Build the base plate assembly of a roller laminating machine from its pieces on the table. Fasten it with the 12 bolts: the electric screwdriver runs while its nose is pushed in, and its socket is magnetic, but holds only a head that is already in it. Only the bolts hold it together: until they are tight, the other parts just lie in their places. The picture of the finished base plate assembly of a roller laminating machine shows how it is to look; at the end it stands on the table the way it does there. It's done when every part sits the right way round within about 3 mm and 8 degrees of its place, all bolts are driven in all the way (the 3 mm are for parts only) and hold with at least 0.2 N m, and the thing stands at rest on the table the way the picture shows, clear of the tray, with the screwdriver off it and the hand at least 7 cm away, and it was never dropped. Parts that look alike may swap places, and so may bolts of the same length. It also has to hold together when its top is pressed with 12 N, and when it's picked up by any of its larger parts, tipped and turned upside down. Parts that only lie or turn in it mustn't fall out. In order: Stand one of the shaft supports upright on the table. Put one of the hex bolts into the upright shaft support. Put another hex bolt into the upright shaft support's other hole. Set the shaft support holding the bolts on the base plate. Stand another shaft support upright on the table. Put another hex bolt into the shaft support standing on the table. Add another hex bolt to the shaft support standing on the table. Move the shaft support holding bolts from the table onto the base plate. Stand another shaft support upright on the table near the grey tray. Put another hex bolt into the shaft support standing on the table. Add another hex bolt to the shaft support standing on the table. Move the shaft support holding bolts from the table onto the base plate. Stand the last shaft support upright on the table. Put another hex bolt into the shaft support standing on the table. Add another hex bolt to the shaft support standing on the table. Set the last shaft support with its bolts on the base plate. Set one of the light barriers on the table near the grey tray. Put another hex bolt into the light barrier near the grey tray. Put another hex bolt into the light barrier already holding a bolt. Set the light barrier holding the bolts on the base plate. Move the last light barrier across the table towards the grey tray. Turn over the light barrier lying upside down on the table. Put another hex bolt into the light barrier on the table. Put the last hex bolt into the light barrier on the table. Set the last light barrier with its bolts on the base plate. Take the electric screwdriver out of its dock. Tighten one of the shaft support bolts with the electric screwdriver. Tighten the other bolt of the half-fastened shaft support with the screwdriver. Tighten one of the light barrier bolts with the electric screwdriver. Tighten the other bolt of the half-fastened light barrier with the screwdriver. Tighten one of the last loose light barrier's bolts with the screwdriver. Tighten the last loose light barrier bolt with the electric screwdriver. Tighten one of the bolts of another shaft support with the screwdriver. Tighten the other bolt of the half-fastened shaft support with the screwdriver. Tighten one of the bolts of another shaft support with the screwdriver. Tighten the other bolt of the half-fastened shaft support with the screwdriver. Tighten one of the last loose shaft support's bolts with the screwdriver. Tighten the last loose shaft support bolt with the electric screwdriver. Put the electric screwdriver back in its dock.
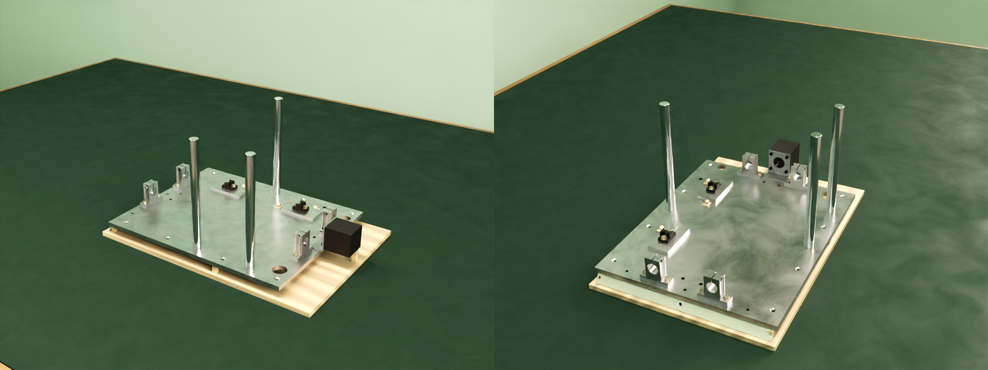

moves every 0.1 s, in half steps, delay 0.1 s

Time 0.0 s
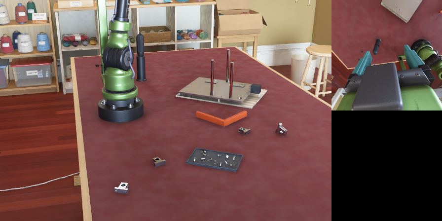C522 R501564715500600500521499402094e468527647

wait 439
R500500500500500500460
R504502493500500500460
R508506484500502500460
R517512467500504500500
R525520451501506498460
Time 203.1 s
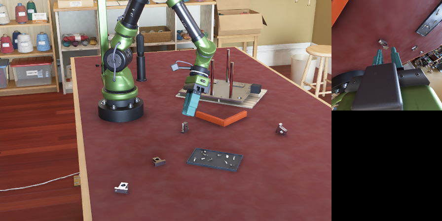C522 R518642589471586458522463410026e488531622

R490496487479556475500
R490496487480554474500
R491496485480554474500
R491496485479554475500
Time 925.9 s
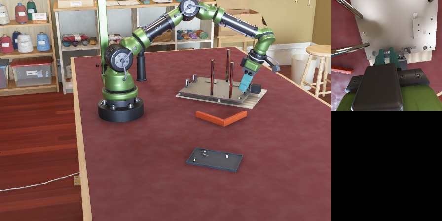C522 R577645662469594515546500589018e522565655

hold
hold
hold
hold
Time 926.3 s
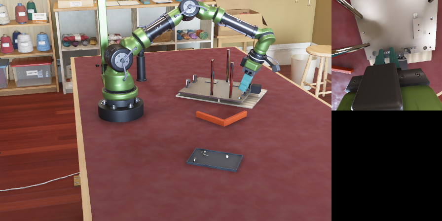C522 R577645662469594515546500589018e522565655

hold
hold
hold
hold
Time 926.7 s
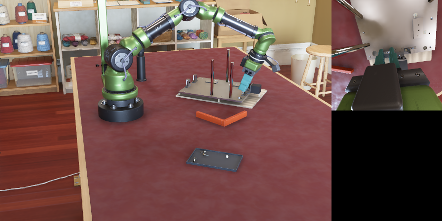C522 R577645662469594515546500589018e522565655

hold
hold
hold
hold
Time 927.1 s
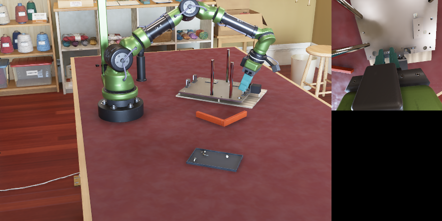C522 R577645662469594515546500589018e522565655

hold
R500502500502500501500
hold
R500502500500500500500
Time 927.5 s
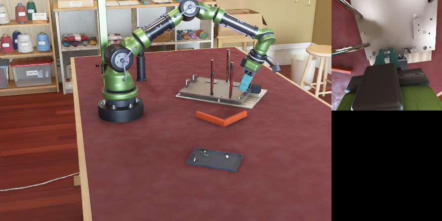C522 R577645662469594516546500589018e522565654

hold
hold
hold
hold
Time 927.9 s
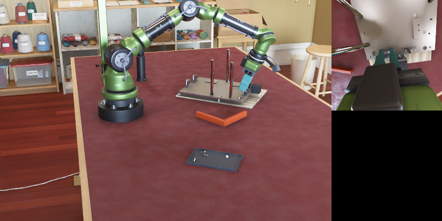C522 R577645662469594516546500589018e522565654

hold
hold
hold
hold
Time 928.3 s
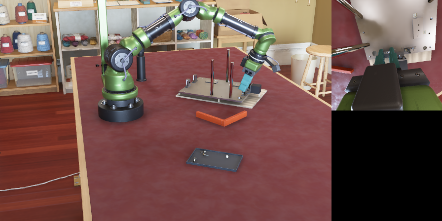C522 R577645662469594516546500589018e522565654

hold
hold
hold
hold
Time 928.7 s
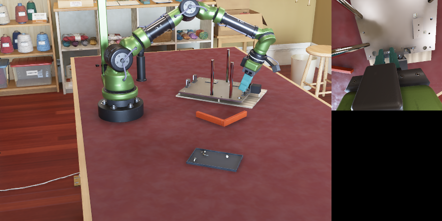C522 R577645662469594516546500589018e522565654

hold
hold
hold
hold
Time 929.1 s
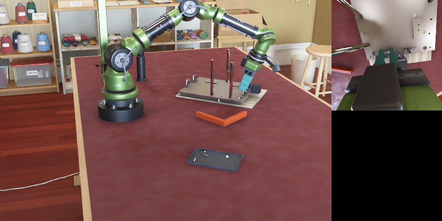C522 R577645662469594516546500589018e522565654

hold
hold
hold
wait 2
R500500500500500500515
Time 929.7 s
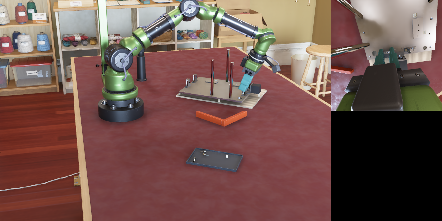C522 R577645662469594516546500589018e522565654

R500500500500500500509
hold
hold
hold
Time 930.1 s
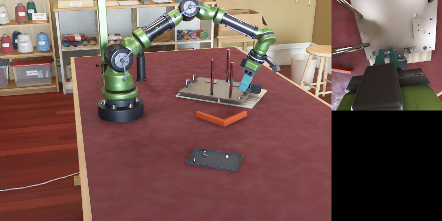C522 R577645662469594516546500589018e522565654

hold
hold
hold
hold
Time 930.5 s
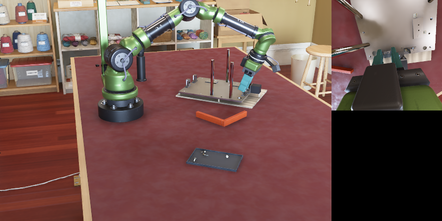C522 R577645662469594516546500589027e522565654

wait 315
R500496500
R498488499
R498480499
R500470500500500500514
R503460505501500498500
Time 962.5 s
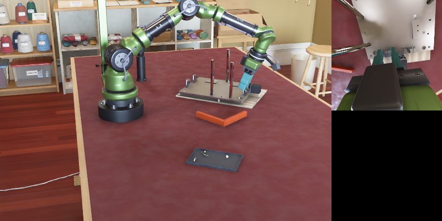C522 R577642662469594516546500589027e521563654

R501450514506502499500
R503442528510504498500
R504436542515504497500
R505432561521506496500
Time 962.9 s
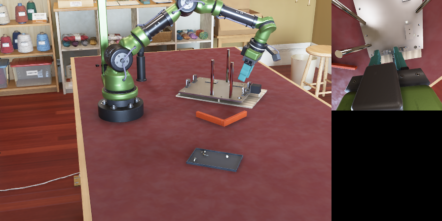C522 R578631666471593521547495588041e519558652

R505432576525508495500
R502436589529508493500
R500442595531510494500
R498448597532512495500
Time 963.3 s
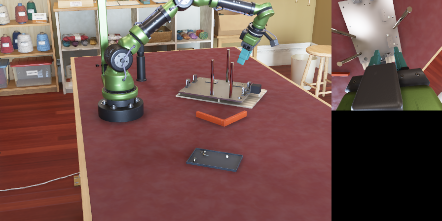C522 R579617683477589540551476583041e515554652

R498452597535512495500
R496454600537512496500
R492454602535512498500
R489456602535512498500
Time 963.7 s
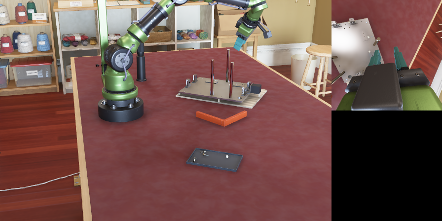C522 R578606705484576563557455569041e511550654

R489458602534512499500
R488458601534514499500
R483458603536514501500
R483460600534516502500
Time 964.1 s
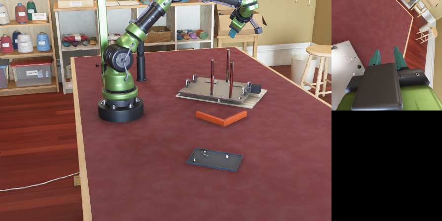C522 R575596729492555583563438547041e507548657

R482464599534516502500
R479466599535516505500
R477470598535516508500
R474472595535516508500
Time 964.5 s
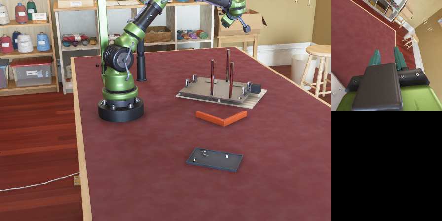C522 R570589751501532595570432523041e504548661

R470474594534516509500
R468476593532518511500
R464478592531518512500
R458480592530518517500
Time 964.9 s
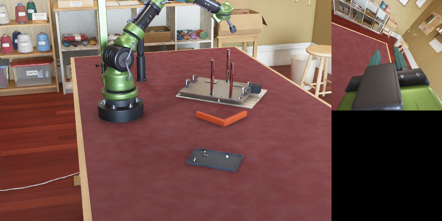C522 R563584771511509599576436497041e502549667

R455482590529520521500
R455484587528520523500
R456488583524520525500
R450498578520520529500
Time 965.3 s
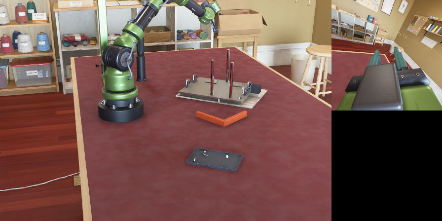C522 R555581788523494597583450477041e497554676

R442504574516518534500
R437514568511518534500
R434524562507518536500
R427530554504516537500
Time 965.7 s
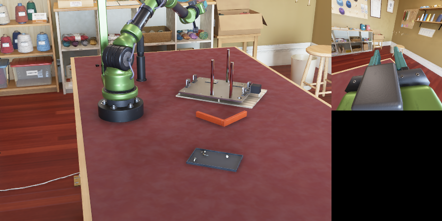C522 R540583805540493591589477460041e488558686

R426536546499516536500e453516532
R434542534496518533500e464514525
R446550518495520532500e472514518
R462556500493522528500e480508512
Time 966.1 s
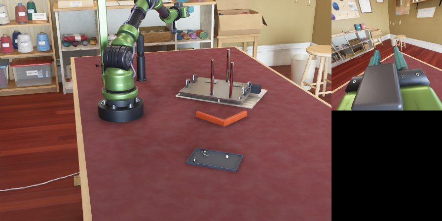C522 R527591812550504587587496450041e479561692

R474562481490522525500e493502505
R476568470483522525500e503498497
R467566465477518522500e511496493
R443562472471510520500e516498493
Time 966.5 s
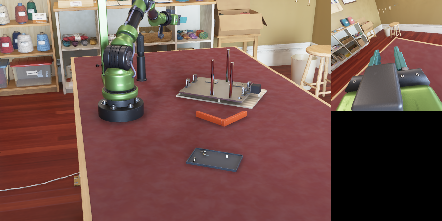C522 R519606807561525575577505436041e479561692

R422558478468504520500e515502497
R409554482465498521500e513508500
R403550483465492521500
R404546481465488521500
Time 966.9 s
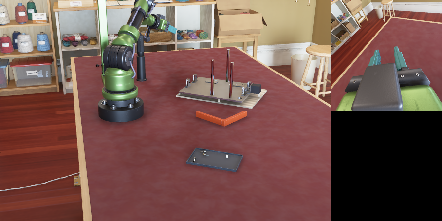C522 R501617802555551566577501436041e481562692

R401546479465486518500
R402546474465486518500
R403546470464484519500
R404548466464482519500
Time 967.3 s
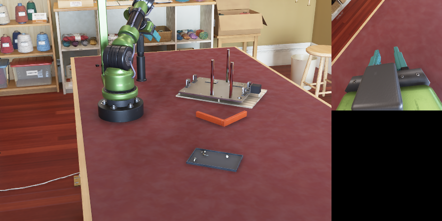C522 R483626798542571556582496443041e479563693

R405548461465482521500
R406548460465482521500e502530517
R410548458466482519500e508540519
R416552455468482518500
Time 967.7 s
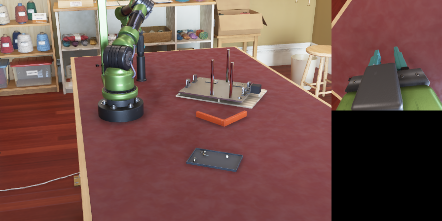C522 R463636789524588540590496457041e479569697

R420550456469482516500e502544520
R429544460472482516500
R446536469479486514500e499544517
R461524478485492509500
